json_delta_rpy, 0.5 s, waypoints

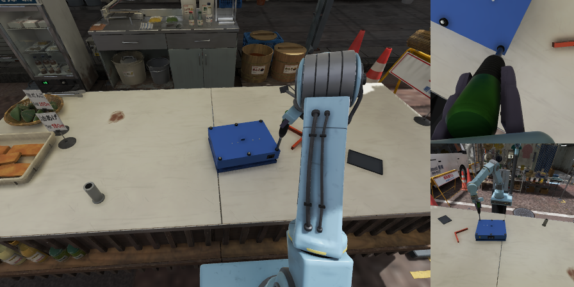R 640 -143 249, 24 24 -94, 71 -70 0, 30. Base. Camera 20 180 775, 69 -4 -72, -6 -100 0

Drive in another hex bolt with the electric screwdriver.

{"arm": {"position": {"x": 0.5, "y": 0.1, "z": -6.6}, "rotation": {"roll": 0.0, "pitch": 0.1, "yaw": 0.0}, "grip": 0.00}}
